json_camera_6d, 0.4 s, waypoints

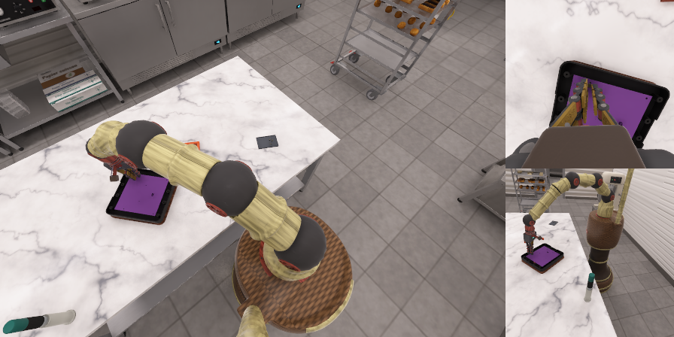R -561 29 1033, -4 38 92, 99 -13 9, 7. Base. Camera 994, 1 -48 -88
{"arm": {"position": [-0.561, 0.029, 1.033], "rotation": [-0.152, -0.916, 0.372, 0.988, -0.126, 0.092], "gripper": 0.007}, "base": [0.000, 0.000, 0.000]}

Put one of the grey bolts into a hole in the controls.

{"arm": {"position": [-0.560, 0.030, 1.038], "rotation": [-0.152, -0.931, 0.333, 0.988, -0.130, 0.085], "gripper": 0.005}, "base": [0.000, 0.000, 0.000]}
